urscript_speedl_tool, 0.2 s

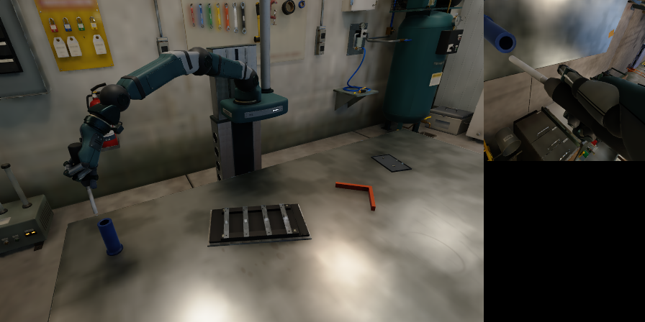R -479 315 577, -86 45 -23, 44 42 -79, 0, tips 65 96 79, 22 47 85, 6 38 74. Base. Camera 600, -2 47 88, 100 5 0

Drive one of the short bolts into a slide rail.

speedl(in_tool([0.000, 0.000, 0.000, 0.00, 0.00, 0.00]), a=5)
rq_move(255)
set_thumb([0.000, 0.000, 0.000])
set_index([0.000, -0.003, -0.005])
set_middle([0.000, 0.000, 0.000])
set_base([0.000, 0.000, 0.00])
